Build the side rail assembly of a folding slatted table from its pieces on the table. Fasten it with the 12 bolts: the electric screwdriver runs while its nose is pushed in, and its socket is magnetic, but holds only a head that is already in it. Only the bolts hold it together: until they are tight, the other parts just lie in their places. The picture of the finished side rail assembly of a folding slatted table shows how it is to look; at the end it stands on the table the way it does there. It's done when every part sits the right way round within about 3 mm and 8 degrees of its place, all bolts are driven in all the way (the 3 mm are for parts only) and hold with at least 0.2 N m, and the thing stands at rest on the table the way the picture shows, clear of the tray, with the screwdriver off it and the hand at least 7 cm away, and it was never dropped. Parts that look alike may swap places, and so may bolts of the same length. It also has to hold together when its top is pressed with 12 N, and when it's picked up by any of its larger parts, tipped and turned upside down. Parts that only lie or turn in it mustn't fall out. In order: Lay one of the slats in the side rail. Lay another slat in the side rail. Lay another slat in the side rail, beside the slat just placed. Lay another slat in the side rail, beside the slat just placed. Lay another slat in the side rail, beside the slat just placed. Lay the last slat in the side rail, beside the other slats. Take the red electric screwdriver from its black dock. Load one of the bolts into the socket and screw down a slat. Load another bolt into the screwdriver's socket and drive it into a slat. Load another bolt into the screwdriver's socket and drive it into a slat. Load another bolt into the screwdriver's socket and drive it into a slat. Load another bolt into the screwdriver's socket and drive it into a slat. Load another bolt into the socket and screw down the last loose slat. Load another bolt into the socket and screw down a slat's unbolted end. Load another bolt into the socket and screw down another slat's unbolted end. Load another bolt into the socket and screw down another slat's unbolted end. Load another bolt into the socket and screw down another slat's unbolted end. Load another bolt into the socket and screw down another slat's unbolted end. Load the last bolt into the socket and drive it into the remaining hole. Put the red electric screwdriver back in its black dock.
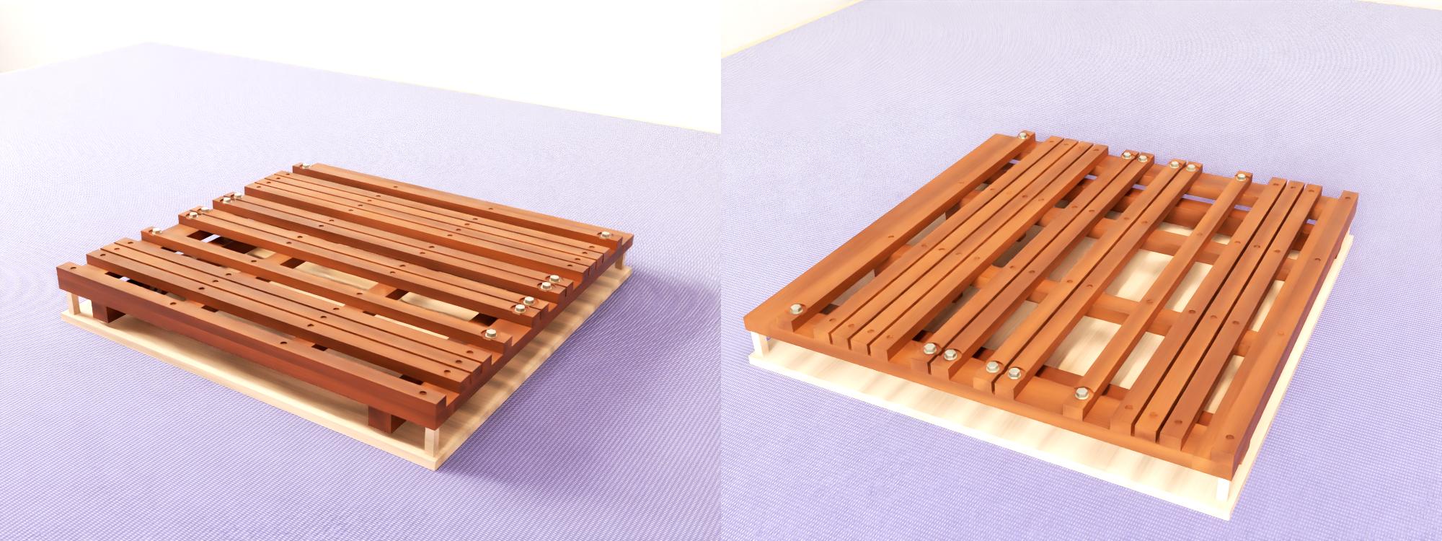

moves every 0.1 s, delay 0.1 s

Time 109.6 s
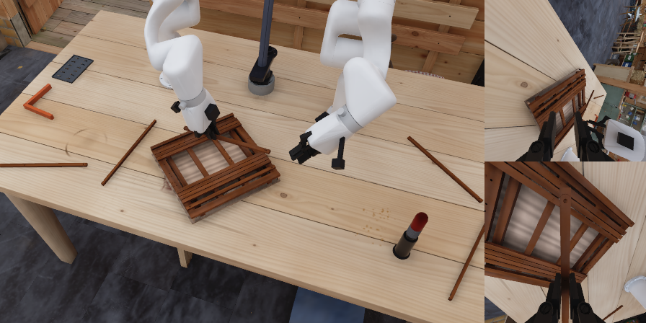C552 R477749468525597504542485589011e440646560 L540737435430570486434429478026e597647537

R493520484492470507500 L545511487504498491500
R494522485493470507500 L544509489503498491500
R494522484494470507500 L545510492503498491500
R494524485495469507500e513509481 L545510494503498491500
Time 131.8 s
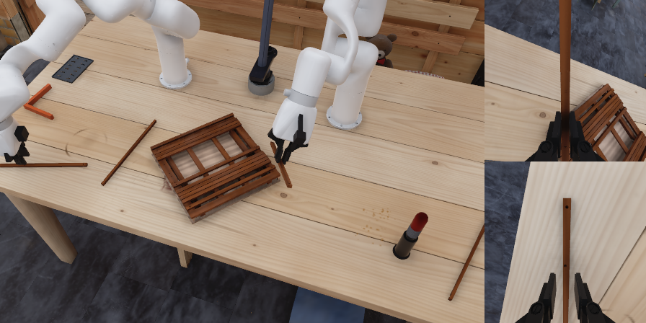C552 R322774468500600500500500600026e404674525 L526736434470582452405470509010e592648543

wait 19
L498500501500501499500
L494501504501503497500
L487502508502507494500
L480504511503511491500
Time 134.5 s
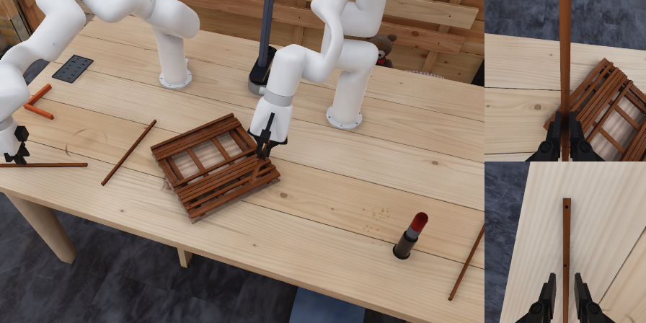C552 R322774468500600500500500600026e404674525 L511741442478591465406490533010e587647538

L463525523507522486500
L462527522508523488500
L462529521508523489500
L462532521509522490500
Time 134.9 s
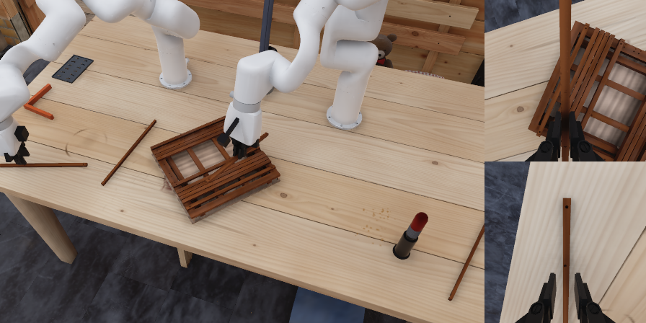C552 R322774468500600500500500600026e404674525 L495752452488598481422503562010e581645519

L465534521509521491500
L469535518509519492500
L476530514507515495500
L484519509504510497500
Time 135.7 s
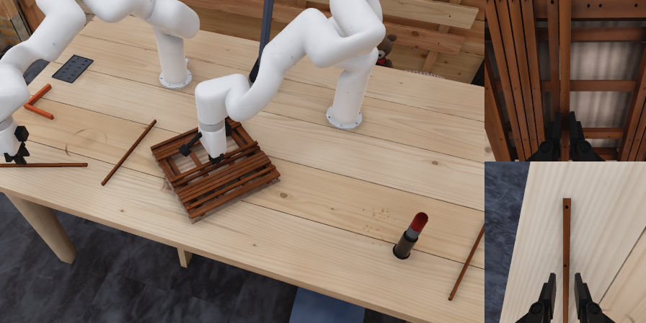C552 R322774468500600500500500600026e404674525 L478770462500600499451501587010e567658486

hold
hold
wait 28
L500502500
L499503500499500499500
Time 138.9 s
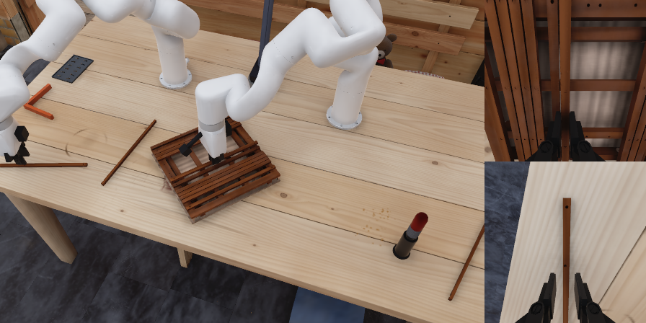C552 R322774468500600500500500600026e404674525 L478770462500600499450501587010e567657486

L500504500
L499502500
L500503500
L500503501
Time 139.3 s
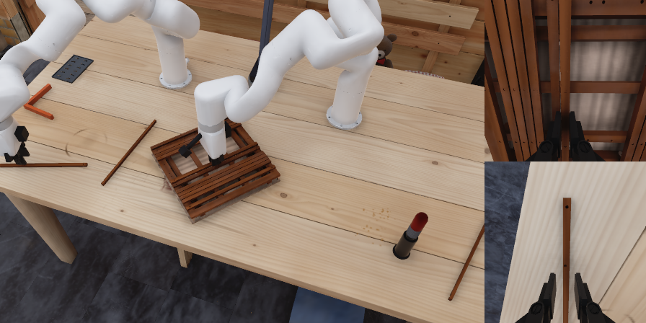C552 R323774468500600500500500600026e404674525 L478772462501600499450502587010e566658485

hold
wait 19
L500500500500500500514
L500500500500500500507
hold
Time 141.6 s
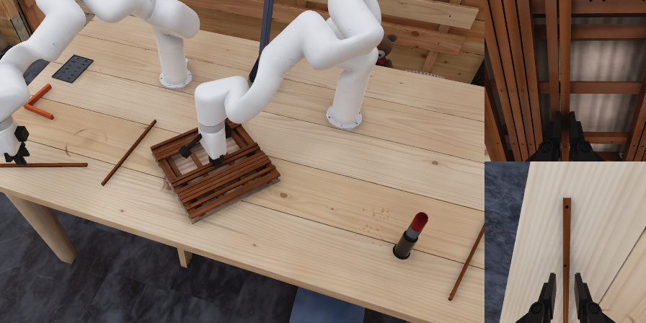C552 R323774468500600500500500600026e404674525 L478772462501600498450502587010e566658485

hold
hold
hold
hold
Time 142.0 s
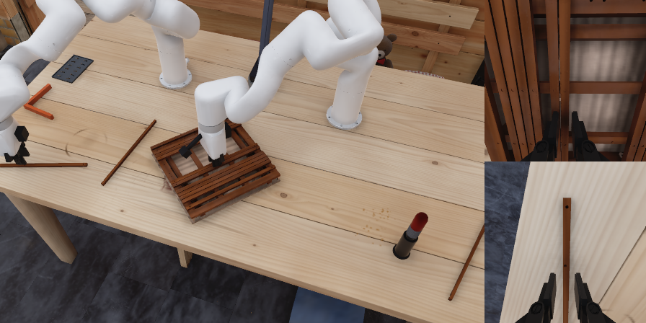C552 R323774468500600500500500600026e404674525 L478772462501600498450502587017e566658485

L501499500
L501497500
hold
hold
hold
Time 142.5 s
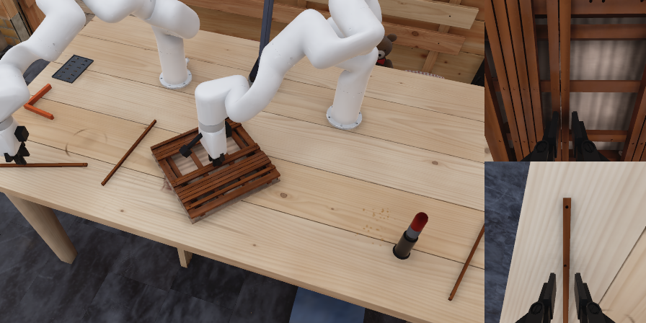C552 R323774468500600500500500600026e404674525 L478771462501600498450502587017e567658486

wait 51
R500500500500500500496
R500504500
R501510501
R502516502500501500500
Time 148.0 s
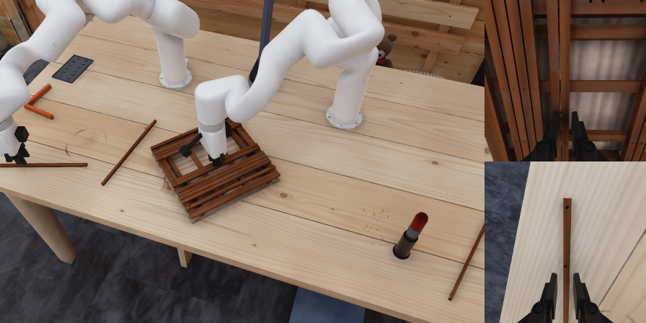C552 R322775468500600500500500600022e404674525 L478771462501600498450502587017e567658486

R501517501
R500514501
R501510501
R501504500
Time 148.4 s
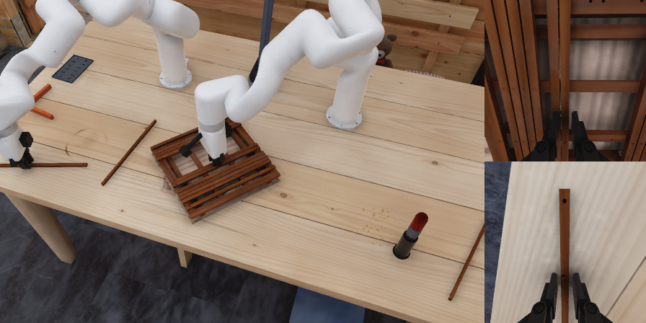C552 R323781469500600500501500600022e403676524 L478771462501600498450502587017e567658486

hold
hold
R500500500500500500478
hold
hold
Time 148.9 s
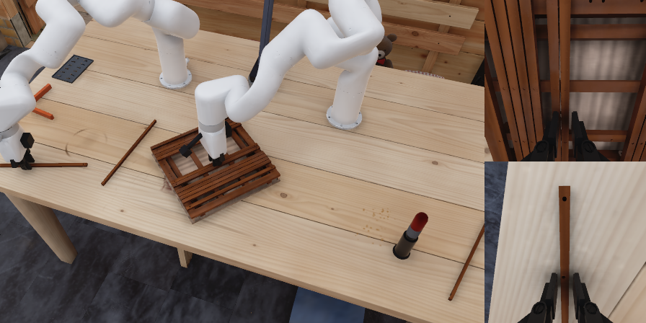C552 R323782469500600500501500600022e403676523 L478771462501600498450502587017e567658486

hold
hold
hold
hold
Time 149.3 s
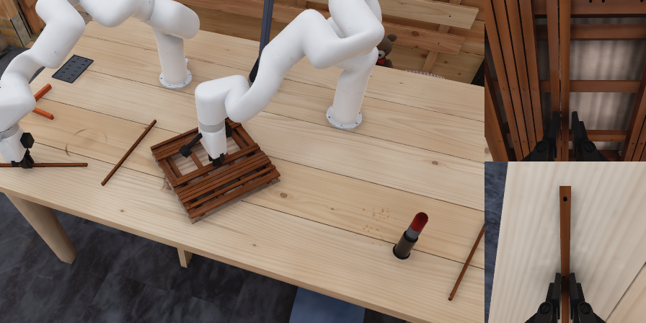C552 R323782469500600500501500600011e403676523 L478771462501600498450502587017e567658486

hold
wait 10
R500494500e504499499 L500493500
R501486500 L500484500500500501500
R505480499499502499500 L499477499501498504500e513492507
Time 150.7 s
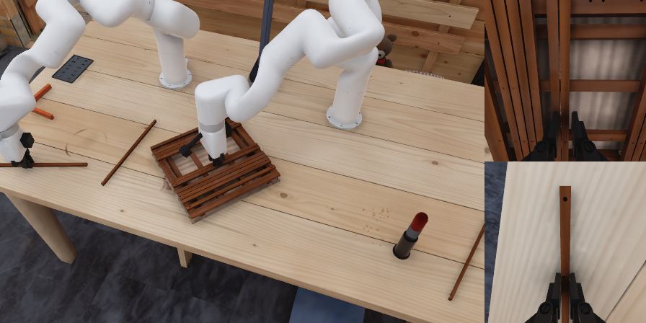C552 R323782469500600500500500600011e403676523 L478771462501600499450502587017e567658486

R511480500499505496500 L499477498503496507509
R525481499498509492500 L498472495506493514500
R535480499498513489500 L495464496510491520500
R543479500498516486500 L495462492512489523500
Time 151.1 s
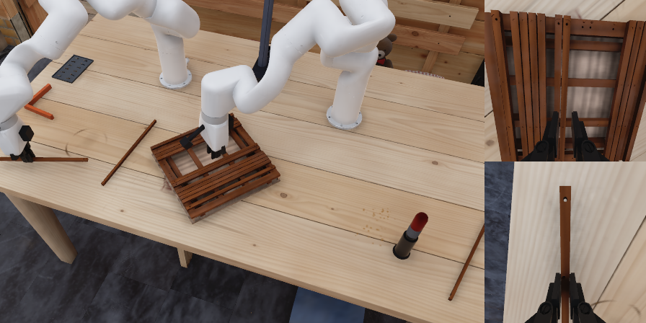C552 R329773469505600498508502600011e406671526 L477759461489599502446492584018e574653491

R549476502498518484500 L494461490514488526500
R551475501498518483500 L495464491516488526500e527495505
R552476500500518482500 L495466490518488526500
R552479501501519481500 L495470491519490526500
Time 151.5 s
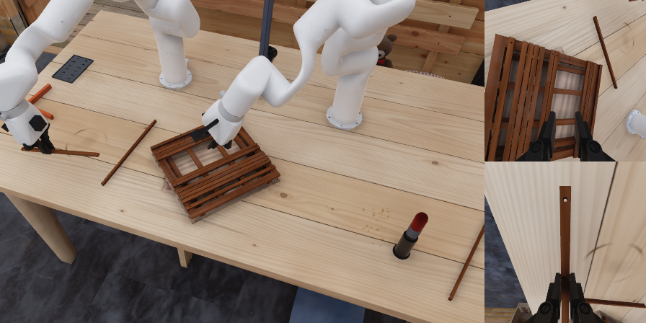C552 R349763469525596491533501594011e412662534 L475743458453587515442457569026e585648498

R551478502502518481500 L495474490520491526500
R552478502503517481500 L496478490521491526500
R551480501504516481500 L496482491521492525500
R551482501505516480500 L497488491522494525500
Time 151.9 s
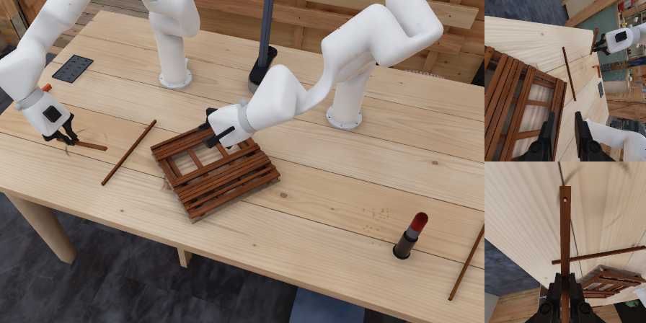C552 R371754470546587484556486582011e416655542 L473732454423557527457421544026e603657482

R550482501505516480500 L497492491523496525500
R550482501506515480500 L497497492521497522500
R549483501507514480500 L496500493517498518500
R550484501508513479500 L497501496512499513500
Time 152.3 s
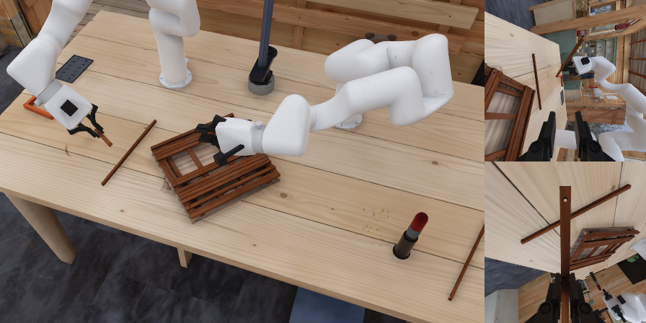C552 R393746470564573477566462565011e420651550 L472728450407517533486402514026e619684461

R550484501509512479500 L500503496508499508500e504526491
R548486502509511479500 L500499499504500504500
R549487502510510479500 L500501500
R550488502510509479500
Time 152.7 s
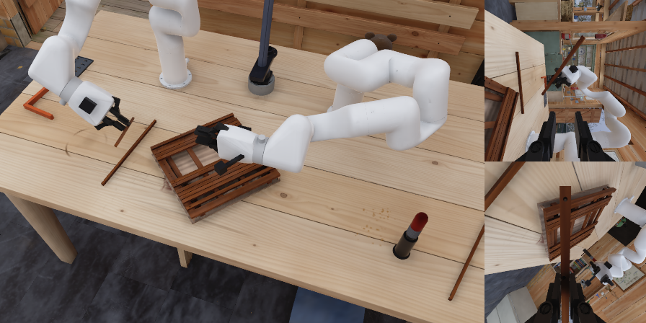C552 R414740471579554472560435546011e424648555 L471728449406500533500400500026e621697456

R548488502511508479500
R547490502511507479500
R550489501512506478500
R550490501512505479500
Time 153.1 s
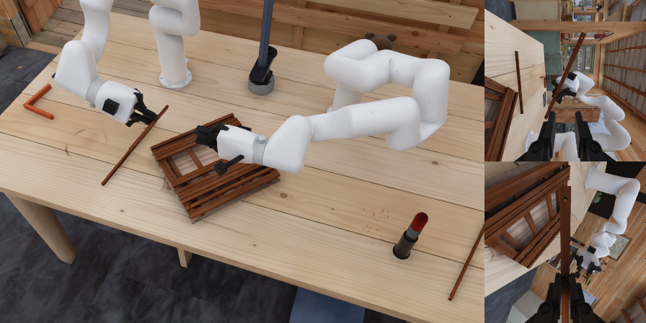C552 R436734471589532469541413527011e426647559 L471728449406500533500400500026e621697456

R548491501512504479500
R545492501511503480500
R537494501509502483500
R526495501507501488500
